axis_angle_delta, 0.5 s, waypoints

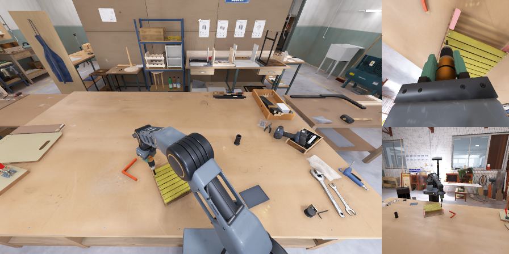R 495 405 1007, 8 14 -99, 87 -49 0, 35. Base. Camera 25 168 1620, 76 1 -65, 1 -100 0

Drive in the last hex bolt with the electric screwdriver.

position: 0.0 0.0 -0.5; gripper: 2.4
